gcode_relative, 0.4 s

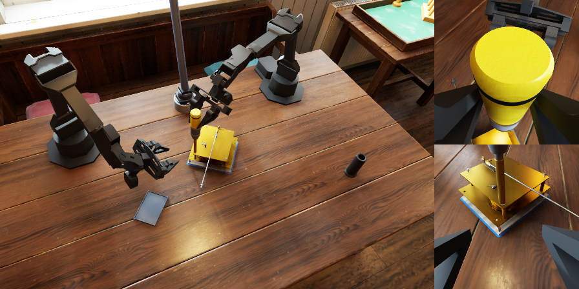R 333 -181 134, -19 81 -56, 97 23 0, 59. L 308 -83 238, 30 -68 -67, -91 -42 2, 33. Camera 937 -359 1001, -54 31 -78, 42 91 7

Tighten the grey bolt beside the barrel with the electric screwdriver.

T2 G91 G1 X0.0 Y0.0 Z0.0 A0.0 B0.0 C0.0 S22.9
